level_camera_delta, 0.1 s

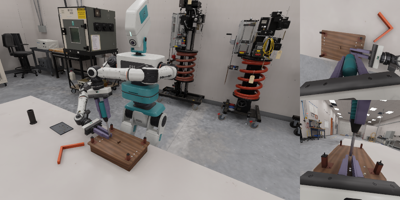R -230 609 825, 86 12 -50, -50 0 -86, 14. L -244 475 834, 18 98 -11, -95 20 22, 37. Base. Camera 687, 1 40 92, 100 -4 0

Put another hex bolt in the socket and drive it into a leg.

R498512502502500503503 L500499499500500500463 B500500500
